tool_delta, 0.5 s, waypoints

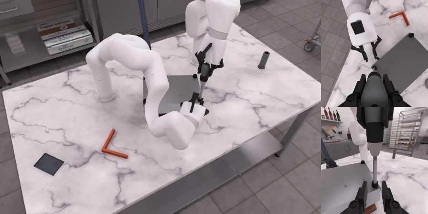R 167 833 766, 36 18 92, 93 1 -37, 30. L 194 699 830, -22 94 -26, -78 -1 63, 36. Camera 1049, 0 75 66, 100 0 0

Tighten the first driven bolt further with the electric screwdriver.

R500500500498500501499 L499502500500500500464
